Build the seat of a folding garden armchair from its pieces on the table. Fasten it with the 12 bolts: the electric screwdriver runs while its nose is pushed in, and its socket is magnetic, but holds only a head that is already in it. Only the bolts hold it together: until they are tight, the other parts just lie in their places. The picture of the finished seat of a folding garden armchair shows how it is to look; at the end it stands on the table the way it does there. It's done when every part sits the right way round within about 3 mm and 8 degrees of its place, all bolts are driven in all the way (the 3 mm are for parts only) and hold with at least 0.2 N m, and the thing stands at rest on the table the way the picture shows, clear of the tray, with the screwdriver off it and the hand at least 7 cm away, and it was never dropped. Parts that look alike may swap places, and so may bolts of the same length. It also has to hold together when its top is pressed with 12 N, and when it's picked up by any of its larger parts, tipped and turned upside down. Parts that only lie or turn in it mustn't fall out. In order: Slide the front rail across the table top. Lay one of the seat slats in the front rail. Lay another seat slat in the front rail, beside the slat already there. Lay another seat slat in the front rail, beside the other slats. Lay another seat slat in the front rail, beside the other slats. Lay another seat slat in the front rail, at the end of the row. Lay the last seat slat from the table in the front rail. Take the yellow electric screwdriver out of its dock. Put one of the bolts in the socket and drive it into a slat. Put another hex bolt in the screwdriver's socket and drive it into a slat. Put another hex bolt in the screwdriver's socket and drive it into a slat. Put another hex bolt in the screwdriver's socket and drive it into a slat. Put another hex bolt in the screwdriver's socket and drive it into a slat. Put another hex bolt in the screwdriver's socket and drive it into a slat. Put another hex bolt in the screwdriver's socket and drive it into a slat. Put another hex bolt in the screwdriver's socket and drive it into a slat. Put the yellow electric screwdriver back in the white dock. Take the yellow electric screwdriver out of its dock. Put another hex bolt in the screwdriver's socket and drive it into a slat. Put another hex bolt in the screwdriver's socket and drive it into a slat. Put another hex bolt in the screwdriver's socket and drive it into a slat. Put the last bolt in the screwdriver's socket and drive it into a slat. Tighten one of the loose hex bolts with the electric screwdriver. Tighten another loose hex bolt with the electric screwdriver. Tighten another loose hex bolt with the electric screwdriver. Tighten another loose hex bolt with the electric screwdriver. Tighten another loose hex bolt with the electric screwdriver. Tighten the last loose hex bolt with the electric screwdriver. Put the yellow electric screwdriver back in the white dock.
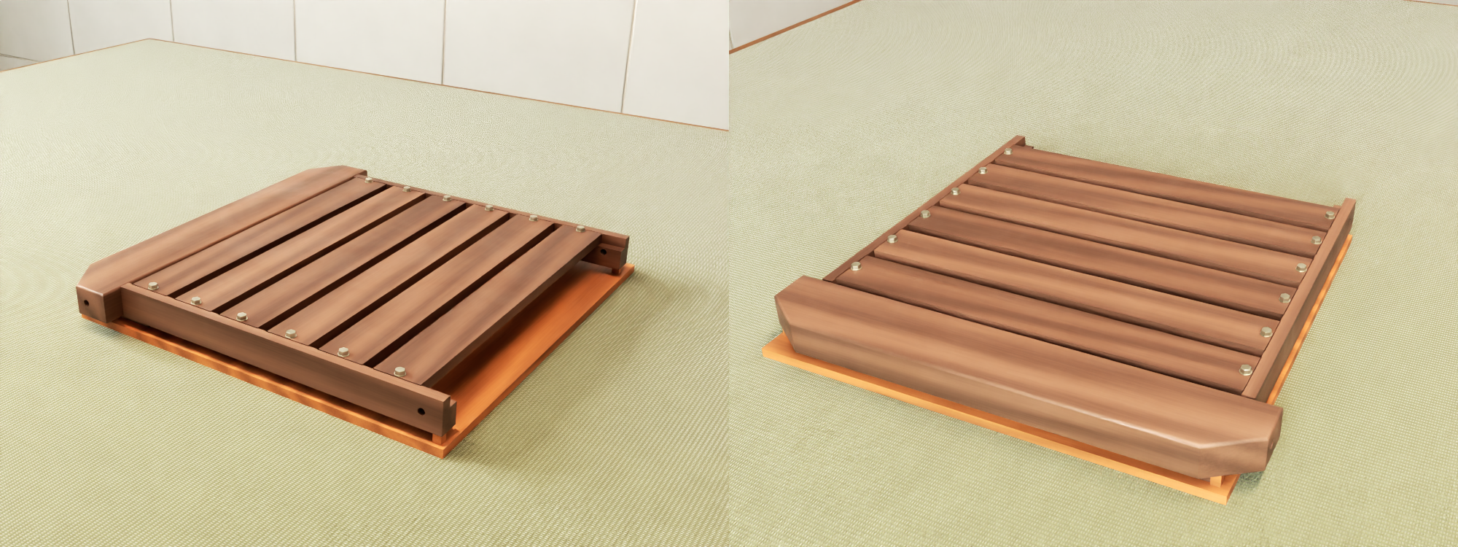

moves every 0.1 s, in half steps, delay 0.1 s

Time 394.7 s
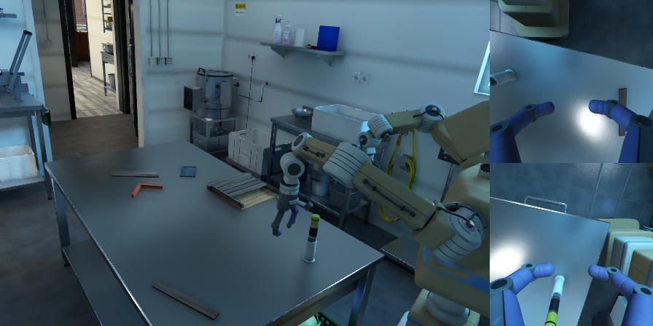C522 R629658589498600500572501431044t500470630i500530630e685574591 L542658505500600499439500421044t500531630i500470630e572578460

B514570472
B514570472
B514565473
B513564474
B512558477
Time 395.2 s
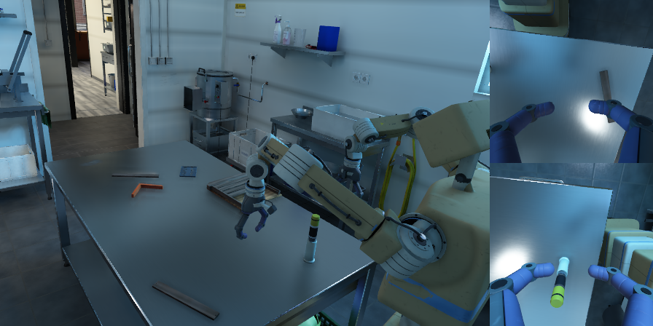C522 R612658573499600500566501425044t500470630i500530630e666574567 L517658498500600500432500427044t500531630i500470630e540578449

B511553479
B510550480
B508543482
B507535485
B506530488
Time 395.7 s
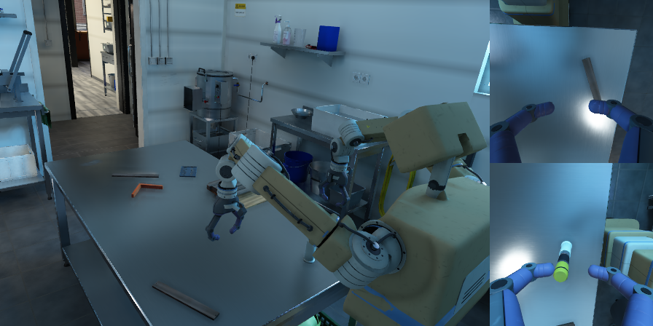C522 R595658560499600500559501419044t500470630i500530630e651574552 L495659493500600500426500433044t500531630i500470630e516578444

B504523491
B503515494
B502508497
hold
hold
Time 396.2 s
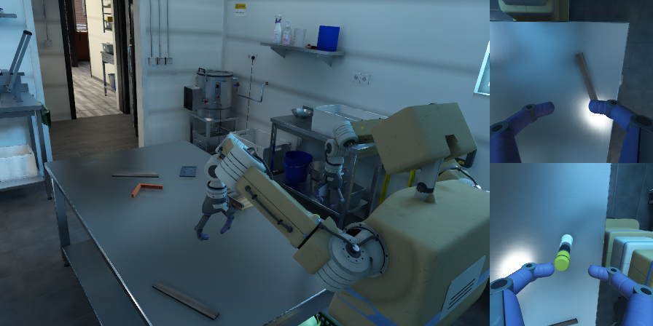C522 R590658557499600500557501418044t500470630i500530630e644574546 L488659493500600500424500434044t500531630i500470630e506578442

hold
hold
hold
hold
hold
hold
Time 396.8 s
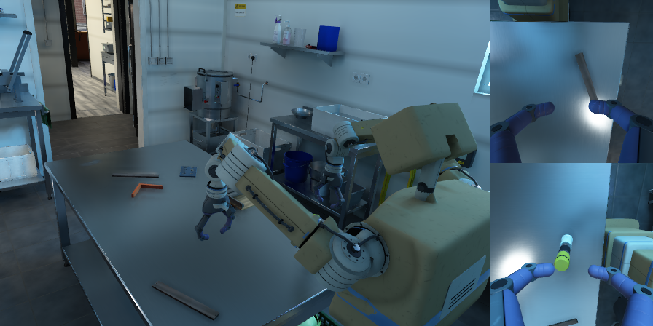C522 R591659557499600500557501418044t500470630i500530630e644574546 L489658493500600499424500434044t500531630i500470630e506578442

hold
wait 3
B499504498
B497510495
B496517492
B494524489
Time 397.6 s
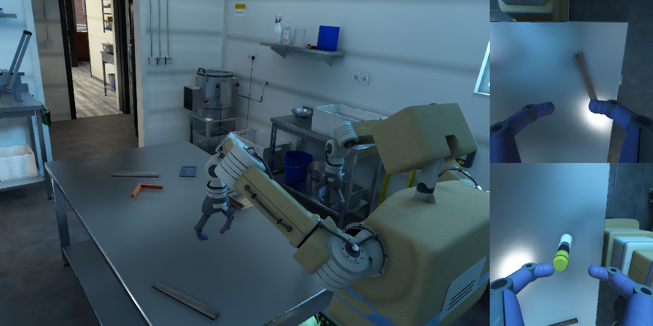C522 R591659557499600500557501418044t500470630i500530630e644574544 L488658493500600499424499435044t500531630i500470630e505578441

B492530485
B491536482
B490541480
B489546478
B487552475
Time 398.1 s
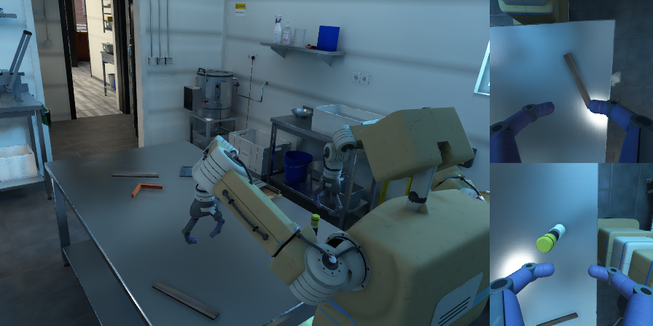C522 R586658544499600500552501415044t500470630i500530630e639574530 L481658486500600499421500439044t500531630i500470630e494578434

B486555473
B486560471
B485563470
B485564469
B484567467
